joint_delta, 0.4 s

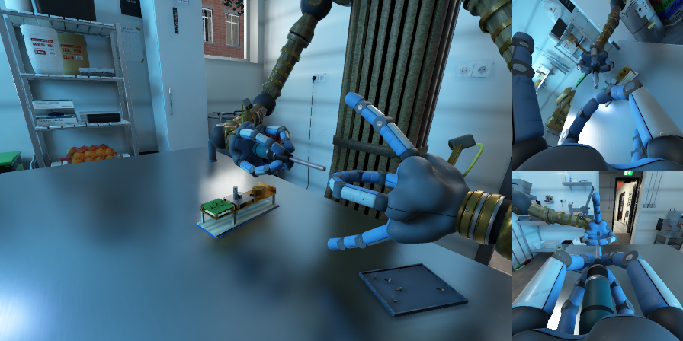R joints 52 26 -90 83 120 -55 38, 580 133 207, 0 100 -1, 71 -1 -71, 25, tips 0 -21 178, 21 0 178, 0 23 178, -23 -1 178. L joints 75 36 -79 67 122 -97 -16, 582 285 201, -1 -100 -4, -100 1 -5, 0, tips 0 9 163, 134 0 166, 0 -10 163, -135 0 166. Torso joints 475. Base. Camera 945 519 345, -57 -76 -32, -80 60 1

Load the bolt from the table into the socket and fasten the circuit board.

R501501498502498502503485t496527483i464499474m500460470r541499470 L501495504491517492524500t500499499i500500500m500503498r500500500 B500500500
